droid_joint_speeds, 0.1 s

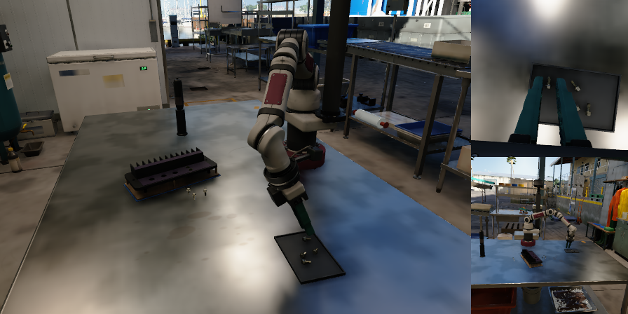R joints -55 61 66 -3 82 21, 201 422 44, -41 0 -91, 0 100 0, 17. Camera 518 965 480, -25 -88 -40, -96 29 -2

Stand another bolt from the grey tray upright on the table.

[0.15, 0.28, -0.35, 0.06, 0.45, -0.39, 0.79]
